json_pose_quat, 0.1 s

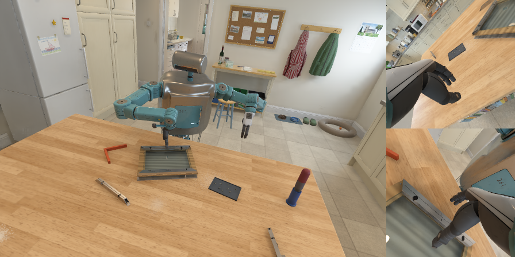R 430 -190 838, 15 1 -99, -99 7 -15, 96, tips 15 -12 123, 24 106 124, 6 106 125. L 499 270 912, 0 1 -100, -91 42 0, 30, tips 16 -24 124, 24 -69 125, 7 -70 125. Base. Camera 1419 -347 1501, -83 27 -48, 25 96 10
{"right": {"position": [0.430, -0.190, 0.838], "rotation": [0.059, -0.680, 0.729, -0.048], "gripper": 0.096, "thumb": [0.015, -0.012, 0.123], "index": [0.024, 0.106, 0.124], "middle": [0.006, 0.106, 0.125]}, "left": {"position": [0.499, 0.270, 0.912], "rotation": [0.002, -0.540, 0.842, 0.002], "gripper": 0.030, "thumb": [0.016, -0.024, 0.124], "index": [0.024, -0.069, 0.125], "middle": [0.007, -0.070, 0.125]}, "base": [0.000, 0.000, 0.000]}

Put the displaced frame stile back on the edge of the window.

{"right": {"position": [0.431, -0.190, 0.838], "rotation": [0.059, -0.673, 0.735, -0.051], "gripper": 0.085, "thumb": [0.015, 0.001, 0.124], "index": [0.024, 0.093, 0.125], "middle": [0.006, 0.097, 0.125]}, "left": {"position": [0.499, 0.270, 0.911], "rotation": [0.002, -0.540, 0.842, 0.001], "thumb": [0.016, -0.024, 0.125], "index": [0.023, -0.069, 0.125], "middle": [0.007, -0.071, 0.125]}}
